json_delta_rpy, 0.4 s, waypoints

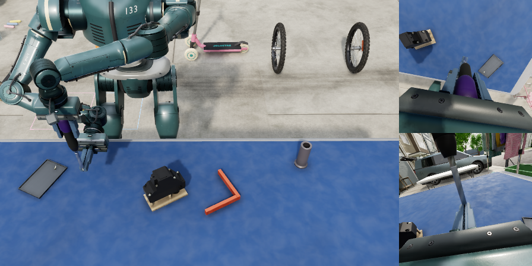R 505 -92 127, 99 -6 -15, -6 -100 -1, 2. L 516 -94 296, 1 1 -100, -1 -100 -1, 35. Base. Camera 1233 290 1035, -69 -1 -72, 0 100 -1

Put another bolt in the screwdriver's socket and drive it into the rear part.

{"right": {"position": {"x": -0.3, "y": 0.1, "z": -0.7}, "rotation": {"roll": 0.0, "pitch": 0.7, "yaw": 0.2}, "grip": 0.15}, "left": {"position": {"x": 0.1, "y": -0.1, "z": 1.6}, "grip": 0.00}, "base": {"forward": 0.0, "left": -0.4, "turn_left": 0.0}}
